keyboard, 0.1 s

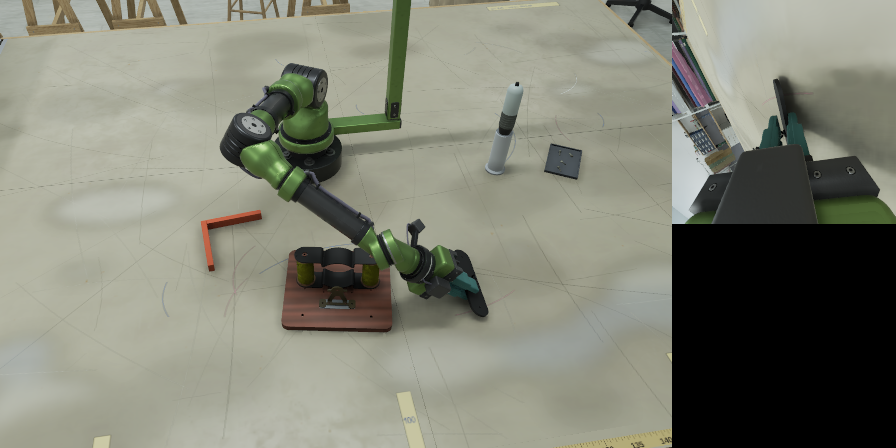R 253 869 667, 77 63 10, -62 78 -7, 14. Camera 1652, 0 72 70, 100 0 0

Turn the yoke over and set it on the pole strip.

> a5 j1 x1
